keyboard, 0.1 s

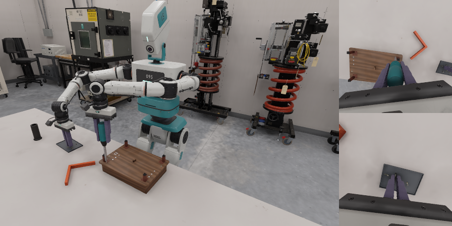R -604 666 980, 3 100 5, -88 0 48, 8. L -299 481 762, -1 100 -1, -97 0 23, 37. Base. Camera 687, 1 40 92, 100 -4 0

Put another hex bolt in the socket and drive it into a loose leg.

R> f2 L> x37
